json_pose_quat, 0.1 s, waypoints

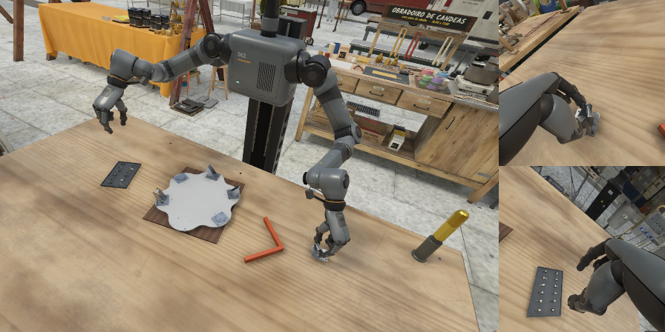R 560 -329 207, 0 1 -100, 100 0 0, 28, tips 17 16 123, 26 77 125, 6 44 75, -13 40 66. L 525 474 38, 17 -18 -97, -57 -82 5, 7, tips 16 -30 123, 25 -63 124, 6 -44 68, -13 -40 60. Camera 1036 405 690, -72 -30 -63, -46 88 11
{"right": {"position": [0.560, -0.329, 0.207], "rotation": [0.003, -0.708, -0.706, -0.003], "gripper": 0.028, "thumb": [0.017, 0.016, 0.123], "index": [0.026, 0.077, 0.125], "middle": [0.006, 0.044, 0.075], "ring": [-0.013, 0.040, 0.066]}, "left": {"position": [0.525, 0.474, 0.038], "rotation": [0.063, 0.947, -0.295, 0.111], "gripper": 0.007, "thumb": [0.016, -0.030, 0.123], "index": [0.025, -0.063, 0.124], "middle": [0.006, -0.044, 0.068], "ring": [-0.013, -0.040, 0.060]}}

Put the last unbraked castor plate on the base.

{"right": {"position": [0.561, -0.329, 0.206], "rotation": [0.005, -0.709, -0.705, -0.001], "gripper": 0.027, "thumb": [0.016, 0.016, 0.123], "index": [0.026, 0.076, 0.124], "ring": [-0.013, 0.041, 0.066]}, "left": {"position": [0.525, 0.475, 0.041], "rotation": [0.063, 0.947, -0.294, 0.110], "gripper": 0.000, "thumb": [0.018, -0.042, 0.119], "index": [0.024, -0.051, 0.120], "middle": [0.006, -0.044, 0.066], "ring": [-0.013, -0.041, 0.058]}}
